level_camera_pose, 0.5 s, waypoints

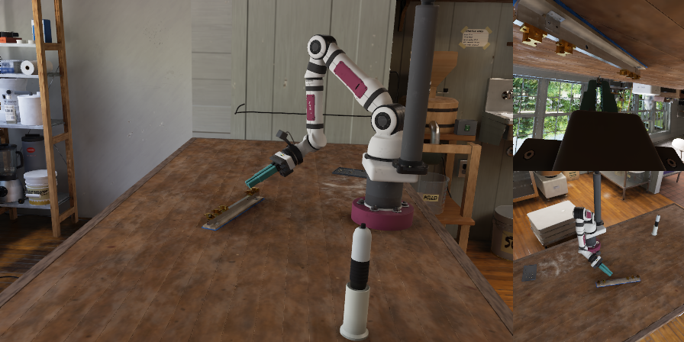R -8 392 1363, -81 48 -35, 39 0 -92, 6. Camera 470, 1 25 97, 100 -2 0
R498598591419548465539500408006

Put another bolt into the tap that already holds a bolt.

R482599563413528460542500409004
